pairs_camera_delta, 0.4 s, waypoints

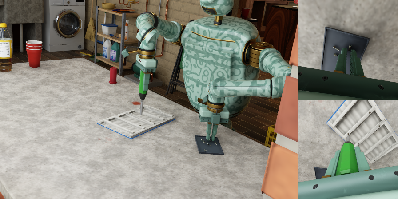R -22 -55 1514, -9 94 34, -34 -35 87, 31. L 249 153 1512, -9 94 33, 100 7 6, 9. Base. Camera 1415, 9 -94 -34

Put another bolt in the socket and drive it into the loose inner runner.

R: position x=+0 y=-1 z=+0 grip=-10 | L: position x=-1 y=+8 z=+3 rotation rx=+0.0 ry=+0.0 rz=+0.0 | base forward=+0 left=+0 turn_left=+0.0
